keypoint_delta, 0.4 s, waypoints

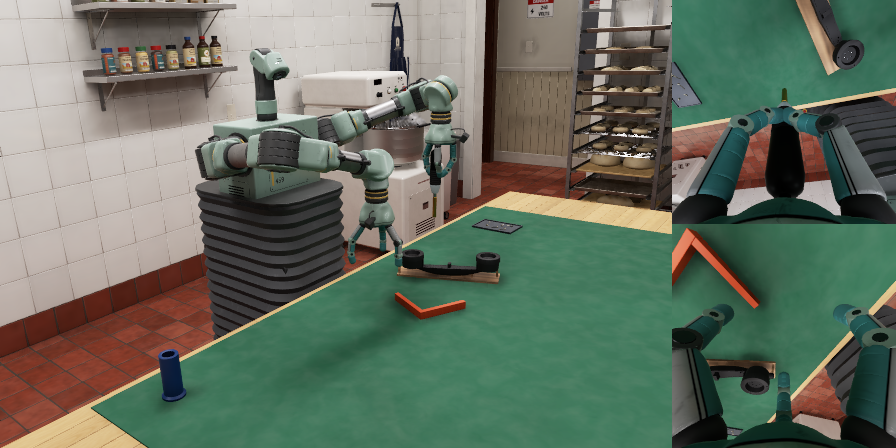R 84 552 1470, -1 100 0, -70 0 71, 120, tips 0 -68 146, 59 34 147, -59 34 147. L 293 401 1744, 0 100 0, -37 -1 -93, 18, tips 0 5 145, 4 -4 145, -34 -21 146. Base. Camera 671, -1 30 95, 100 5 0

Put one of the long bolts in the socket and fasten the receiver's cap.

R501501499496499504502499498t500499500i500500500m499500500 L501499498497500497500500506t500474481i469519469m537522481 B499623500
